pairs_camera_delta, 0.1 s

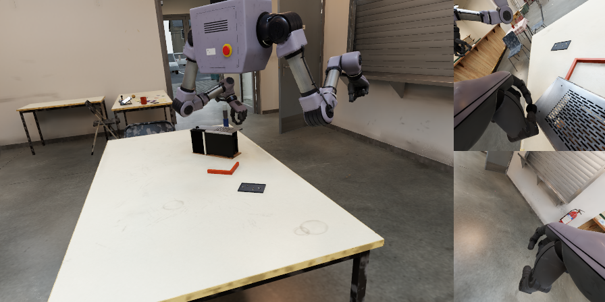R 610 -236 1387, 7 94 33, 67 -29 68, 20, tips 15 22 108, 23 71 109, 5 43 74, -11 40 66, -27 37 59. L 67 -153 1671, 7 94 33, -66 -21 73, 8, tips 16 -28 109, 22 -58 109, 5 -44 66, -12 -42 58, -28 -39 53. Base. Camera 591, -7 -94 -33

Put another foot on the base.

R: grip=+1 thumb thumb_x=+0 thumb_y=+0 thumb_z=+0 index index_x=+0 index_y=+0 index_z=+0 middle middle_x=+0 middle_y=+0 middle_z=+0 ring ring_x=+0 ring_y=+0 ring_z=+0 little little_x=+0 little_y=+0 little_z=+0 | L: position x=+0 y=+3 z=+1 grip=-8 thumb thumb_x=+0 thumb_y=-3 thumb_z=-1 index index_x=+0 index_y=+4 index_z=-2 middle middle_x=+0 middle_y=+0 middle_z=+0 ring ring_x=+0 ring_y=+0 ring_z=-1 little little_x=+0 little_y=+1 little_z=+0
